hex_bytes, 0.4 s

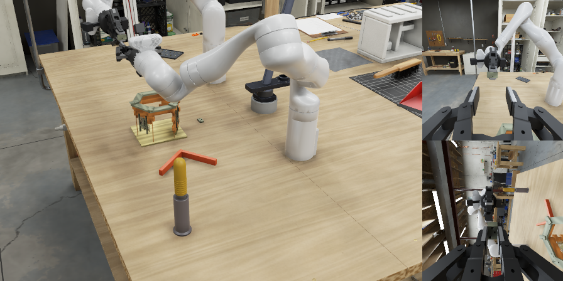R -294 487 1484, 42 5 -90, -5 100 3, 15. L -239 483 1365, -42 1 91, 91 0 42, 44. Camera 827, 0 51 86, 100 0 0

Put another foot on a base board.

7EC7B1A3787D7FC843FFF8008008008008008007A2
